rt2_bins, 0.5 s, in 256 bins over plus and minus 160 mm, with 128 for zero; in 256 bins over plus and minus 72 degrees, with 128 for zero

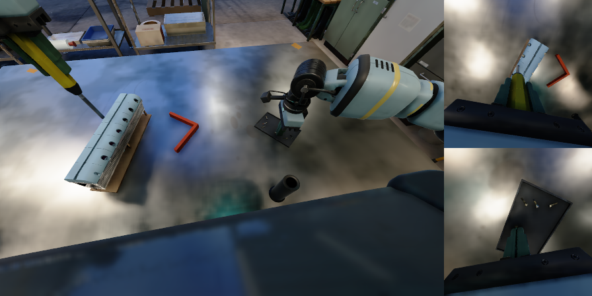R 499 -275 775, 0 0 -100, 97 -26 0, 1. L 589 302 1017, 0 -1 -100, 0 -100 1, 30. Base. Camera 208 -11 1205, 51 -9 -85, -17 -99 0

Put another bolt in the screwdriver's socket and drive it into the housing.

0 128 128 128 128 128 128 255 128 128 128 128 128 128 254 128 128 128
